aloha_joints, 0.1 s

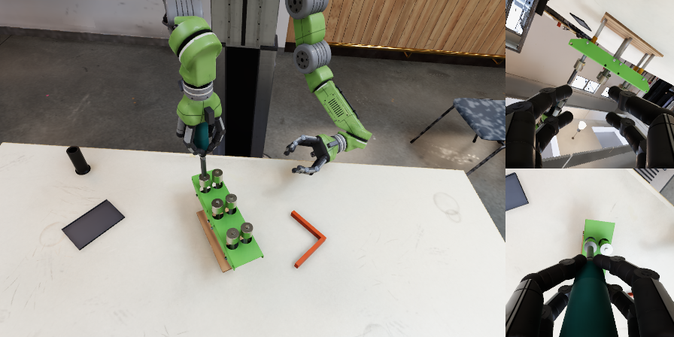R joints -15 9 66 36 121 145 10, 563 -75 1061, 1 -1 -100, -59 81 -1, 6, tips 19 -10 145, 18 12 145, -18 12 145, -18 -11 145. L joints 39 -2 14 53 128 -122 -134, 457 185 917, 50 -87 0, 75 43 -50, 42, tips 18 29 147, 18 -29 147, -18 -29 146, -18 29 147. Torso joints 820. Base. Camera 1100 26 1591, -66 4 -75, -2 100 7
[0.686, -0.040, 0.248, 0.923, 2.233, -2.128, -2.331, 0.33, 0.018, 0.029, 0.147, 0.018, -0.029, 0.147, -0.018, -0.029, 0.146, -0.018, 0.029, 0.147, -0.255, 0.164, 1.155, 0.632, 2.114, 2.539, 0.171, 0.05, 0.019, -0.010, 0.145, 0.018, 0.012, 0.145, -0.018, 0.012, 0.145, -0.018, -0.011, 0.145, 0.820, 0.000, 0.000, 0.000]

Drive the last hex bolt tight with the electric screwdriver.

[0.685, -0.038, 0.247, 0.921, 2.232, -2.126, -2.332, 0.33, 0.018, 0.028, 0.147, 0.018, -0.029, 0.147, -0.018, -0.029, 0.146, -0.018, 0.030, 0.147, -0.254, 0.166, 1.132, 0.645, 2.129, 2.524, 0.184, 0.00, 0.016, 0.009, 0.135, 0.026, -0.014, 0.130, -0.010, -0.014, 0.131, -0.010, 0.015, 0.130, 0.820, 0.000, 0.000, 0.000]
